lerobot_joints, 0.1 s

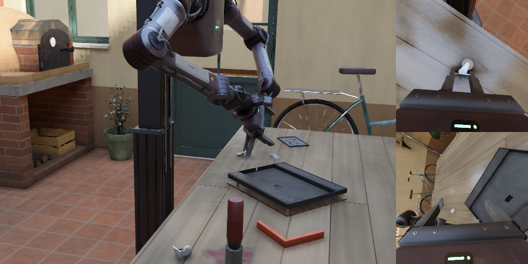R joints -14 69 -42 127 -3 -11 96, 350 -105 974, 51 64 -57, 10 -70 -70, 110. L joints 41 54 -99 102 -49 -25 154, 221 204 785, -19 -10 -98, -44 90 -1, 33. Torso joints 879. Base. Camera 531 -1649 1367, -26 93 -26, 96 28 1
{"right_j1.pos": -13.6, "right_j2.pos": 68.8, "right_j3.pos": -42.1, "right_j4.pos": 127.2, "right_j5.pos": -2.8, "right_j6.pos": -11.1, "right_j7.pos": 95.8, "right_grip.pos": 100, "left_j1.pos": 40.8, "left_j2.pos": 53.8, "left_j3.pos": -99.3, "left_j4.pos": 102.5, "left_j5.pos": -48.6, "left_j6.pos": -25.1, "left_j7.pos": 154.4, "left_grip.pos": 30, "t1.pos": 879.5, "forward.pos": 0.0, "left.pos": 0.0, "turn_left.pos": 0.0}

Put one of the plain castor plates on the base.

{"right_j1.pos": -11.8, "right_j2.pos": 64.7, "right_j3.pos": -46.6, "right_j4.pos": 128.1, "right_j5.pos": 0.6, "right_j6.pos": -12.9, "right_j7.pos": 92.5, "right_grip.pos": 100, "left_j1.pos": 40.9, "left_j2.pos": 54.0, "left_j3.pos": -99.3, "left_j4.pos": 102.8, "left_j5.pos": -48.9, "left_j6.pos": -25.1, "left_j7.pos": 154.6, "left_grip.pos": 1, "t1.pos": 877.7, "forward.pos": 0.1, "left.pos": -0.1, "turn_left.pos": 0.0}
